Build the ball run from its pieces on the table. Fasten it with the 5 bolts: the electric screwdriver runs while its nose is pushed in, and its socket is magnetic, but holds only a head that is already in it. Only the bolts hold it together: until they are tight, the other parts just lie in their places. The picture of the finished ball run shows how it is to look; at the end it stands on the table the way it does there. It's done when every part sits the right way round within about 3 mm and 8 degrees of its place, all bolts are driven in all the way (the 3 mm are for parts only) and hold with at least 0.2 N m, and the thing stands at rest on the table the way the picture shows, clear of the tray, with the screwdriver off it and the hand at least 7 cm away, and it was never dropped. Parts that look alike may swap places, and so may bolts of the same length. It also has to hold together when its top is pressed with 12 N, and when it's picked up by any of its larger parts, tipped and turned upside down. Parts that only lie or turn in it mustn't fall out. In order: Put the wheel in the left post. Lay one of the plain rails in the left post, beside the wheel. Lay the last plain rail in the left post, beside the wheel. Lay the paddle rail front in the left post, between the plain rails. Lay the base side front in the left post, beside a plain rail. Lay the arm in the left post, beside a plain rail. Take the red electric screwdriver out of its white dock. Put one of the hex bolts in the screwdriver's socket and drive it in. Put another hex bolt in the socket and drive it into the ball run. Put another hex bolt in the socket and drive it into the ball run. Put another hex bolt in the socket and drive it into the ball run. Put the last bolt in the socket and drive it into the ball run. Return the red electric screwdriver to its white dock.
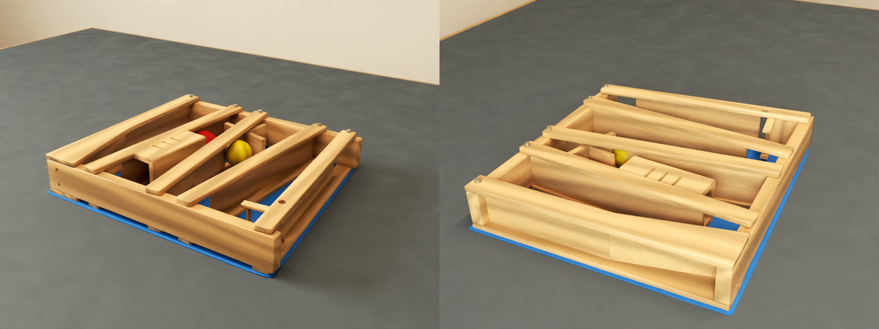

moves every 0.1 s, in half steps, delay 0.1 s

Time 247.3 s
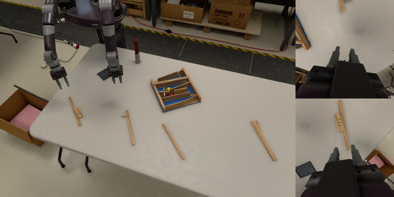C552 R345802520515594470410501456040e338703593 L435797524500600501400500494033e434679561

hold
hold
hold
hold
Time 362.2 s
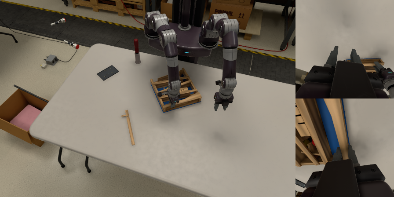C552 R525830497497600509530510405023e518713527 L593797462499600500400499494042e591686507

R496502508496500501500
R497500507493500497500
R497500507492500498500
R497500507492500498500
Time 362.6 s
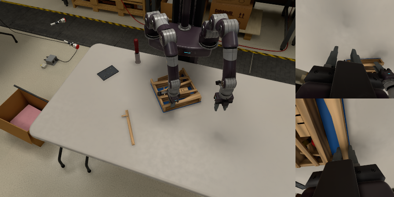C552 R525831497498600505530505405023e517712527 L593797462499600500400499494042e591686507

R499500506494500499500
R498500504494500499500
hold
R498500501
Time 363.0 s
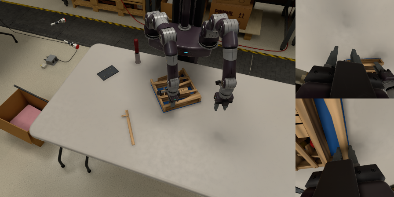C552 R525831497500600499530499405023e517711528 L593797462499600500400499494042e591686507

hold
hold
hold
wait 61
R499500503500500500514
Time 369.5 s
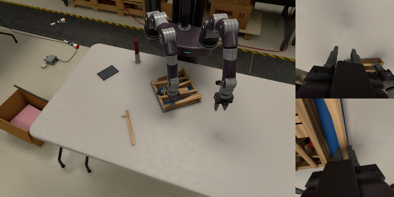C552 R525831497499600499530500405023e517711528 L593797462499600500400499494042e591686507

hold
hold
hold
hold
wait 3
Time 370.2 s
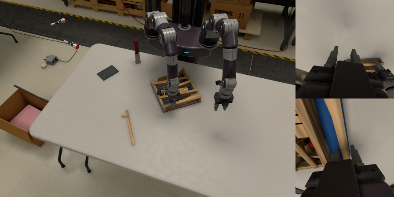C552 R525831497499600500530500405037e517711528 L593797462499600500400499494042e591686507

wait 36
R498496501
R498490501
R498480501
R497468502
R489460498499508498500
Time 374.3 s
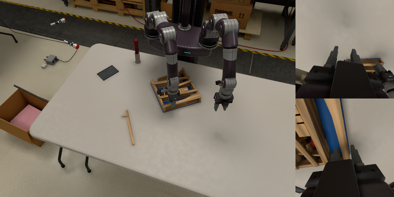C552 R525828497499600499530500405037e517709528 L593797462499600500400499494042e591686507

R477458491496520498500
R459462482495534496500
R441472470496546493500
R426484461494556492500
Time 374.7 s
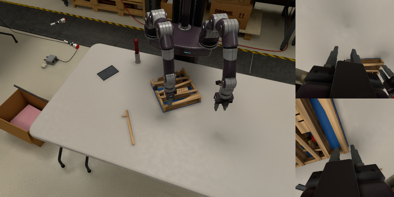C552 R518820494501600496511496401037e512702530 L593797462499600500400499494042e591686507

R416492453492564491505
R412496451492566491500
R411498449491566489500
R412498448491564489500
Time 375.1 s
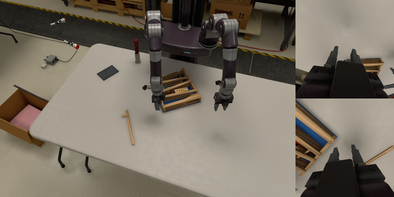C552 R498818481506599488458492410042e495704527 L593797462499600500400499494042e591686507

R412498451491560489500
R411496449491558489500
R412494451489556488500
R412494451489554488503
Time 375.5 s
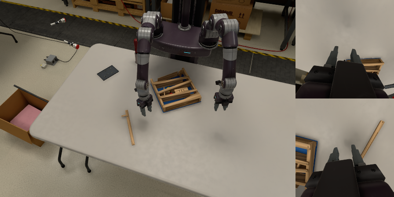C552 R478818470508597479422493438042e483709527 L593797462499600500400499494042e591686507

R412492451489552488500
R418492453489548488495
R429494458491540489500
R448494470493530493500
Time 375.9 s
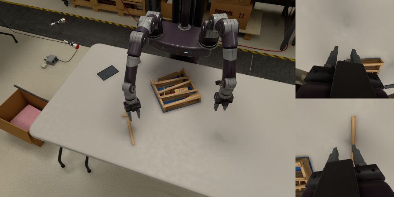C552 R461817459508595470405498470045e473716527 L593797462499600500400499494042e591686507

R466494482494520494505
R483496492496510498500
R492496496
hold
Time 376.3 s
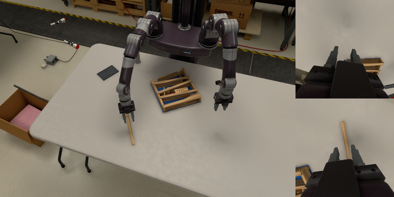C552 R456816456507594467402500479040e470718527 L593797462499600500400499494042e591686507

R498498501500500500500
hold
hold
R501498502
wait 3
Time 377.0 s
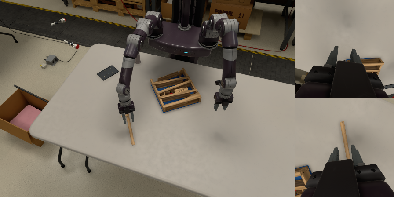C552 R455816456507594467402500479040e470719527 L593797462499600500400499494042e591686507

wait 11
R499500503
R501506504
R499516506
R498532508
R497546514
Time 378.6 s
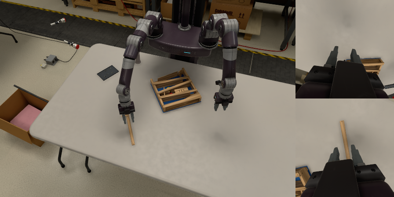C552 R455821457507594467402500479040e470722527 L593797462499600500400499494042e591686507

R497556514
R496562512
R498560508
R498550504498500501503
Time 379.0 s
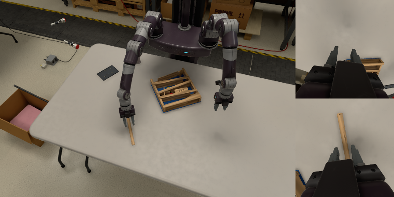C552 R455832459507594467402500479040e469730526 L593797462499600500400499494042e591686507

R498538501
R499524498499500498496
R501512497
R502506499498500501496
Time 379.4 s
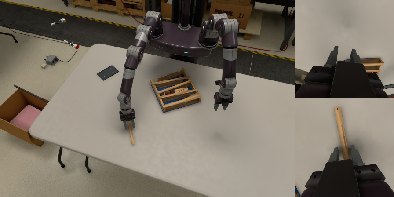C552 R454840458508594467402501479039e469739527 L593797462499600500400499494042e591686507

R501502502
R501500502500500500496
hold
hold
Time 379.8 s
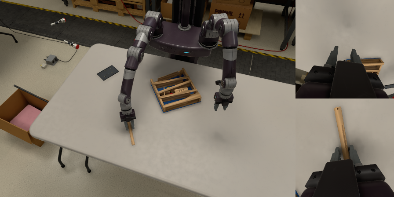C552 R455841458507594467402500479031e469741527 L593797462499600500400499494042e591686507

hold
R499502503498500501496
hold
R501502502500500500496
hold
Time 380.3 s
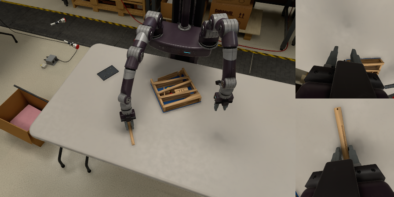C552 R455841458507594466402499479027e469741527 L593797462499600500400499494042e591686507

R498502501500500500496
hold
R498502501500500500496
hold
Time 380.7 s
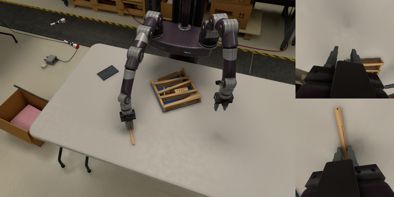C552 R455841458507594467402500479020e469741527 L593797462499600500400499494042e591686507

hold
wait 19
R499500503498500501490
R499498503 L509502499497500495500
R499494503 L523506494494498487500
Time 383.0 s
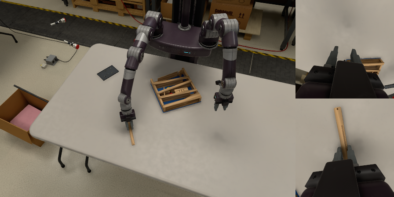C552 R455841458507594466402499479019e469741526 L594797462500600500400500494042e591686507

R499482503 L539514483487498477500
R498470504 L553522467478500471500
R491458511502504503500 L549530451467504472500
R479448516506508508500 L531536438460508476503
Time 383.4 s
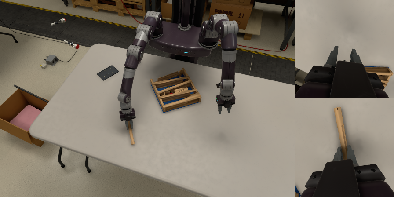C552 R454837458506594466402499479019e469734526 L603801456517598488402516493042e591690505

R462444526508514516500 L491542439462514494500
R445446532508518523500 L452544450467522512497
R430444532504524531500 L421540471476526526500
R422442528496526537500 L401536492487528538500
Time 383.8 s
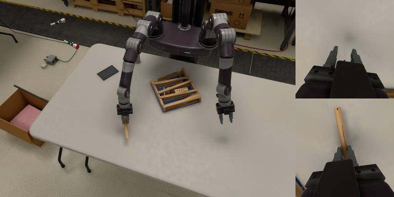C552 R447827462493595470401489488019e469723527 L601810444516592464401517499040e590699504

R443448512484520530500 L390528504492530546500
R474456493475512517500 L385522512494532549500
R518468483471502496500 L386514523496534548500e502528484
R556480479469492479500 L388504534496536548500
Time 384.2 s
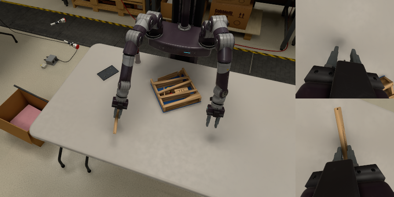C552 R435816465470588463405470505019e470714531 L578817444480589458403487520040e589704501

R577490482473484470500 L396494543498536547500
R586496488478480464500 L409486544497536543500
R596500496484478458500 L417484548496536541500
R605488499482478452500 L416476561497540545500
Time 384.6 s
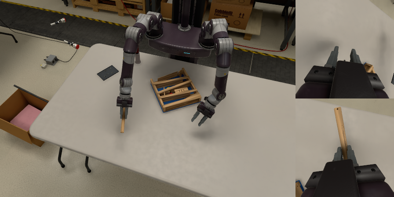C552 R449813460491583445401489500019e470709530 L556816452443575467420459543040e589709499

R613474504481478446500 L417466574498546552500
R613462507479478444500 L427458585499548553500
R607454508478478442500 L440452593499548553500
R600444513476480442500 L453446599501548555500
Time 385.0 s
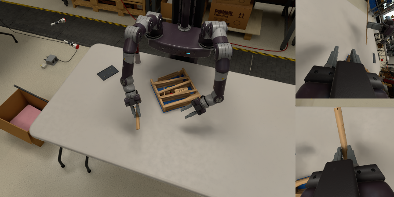C552 R475807460534568435406529482019e469708530 L537809469411545493462435566040e588718496

R590434519476480442500 L469444598504546553500
R580424526473480441500 L483448590506542549500
R571418534472478440500 L492456578504534543500
R562414543469478439500 L498468554504524531500
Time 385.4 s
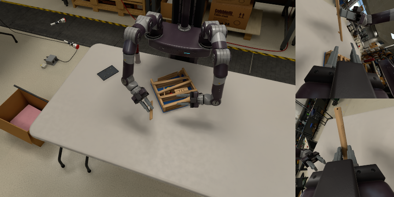C552 R493795463562540433425557465019e468709530 L531799486403515520503428570040e588725495

R549414549467478440500 L501480533502516518500
R536424550469480446500 L499490517501508509500
R524438547474482455500 L498494508
R512458535481486467500
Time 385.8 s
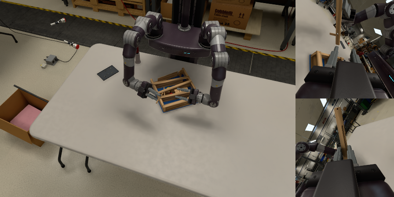C552 R505776474581491441464572440019e466717529 L530794494405500532523429567040e586729495

R506474523486492478500
R502488511
R501494504
hold
